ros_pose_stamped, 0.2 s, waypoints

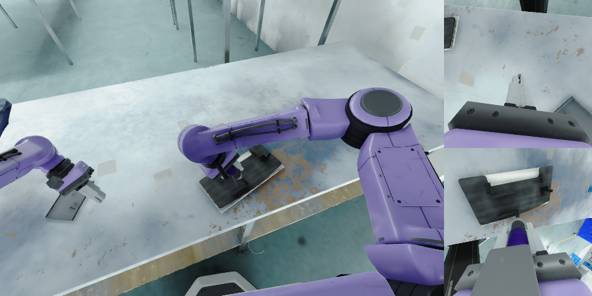R 432 -86 151, 13 -45 -88, 48 -76 45, 37. L 446 347 68, -32 -48 -82, -38 86 -35, 2. Base. Camera 125 -9 666, 61 -8 -78, -14 -99 0
right_pose: {position: {x: 0.4323, y: -0.0862, z: 0.1506}, orientation: {x: 0.937, y: 0.255, z: 0.003, w: 0.240}}
right_gripper: {position: 0.0368}
left_pose: {position: {x: 0.4461, y: 0.3468, z: 0.0678}, orientation: {x: 0.155, y: -0.941, z: 0.219, w: 0.204}}
left_gripper: {position: 0.0024}
base: {forward: 0.0000, left: 0.0000, turn_left: 0.000}

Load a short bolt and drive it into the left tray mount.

right_pose: {position: {x: 0.4304, y: -0.0806, z: 0.1626}, orientation: {x: 0.934, y: 0.254, z: 0.002, w: 0.252}}
right_gripper: {position: 0.0007}
left_pose: {position: {x: 0.4328, y: 0.2345, z: 0.0700}, orientation: {x: 0.316, y: -0.808, z: 0.359, w: 0.344}}
left_gripper: {position: 0.0053}
base: {forward: 0.0001, left: 0.0000, turn_left: 0.000}
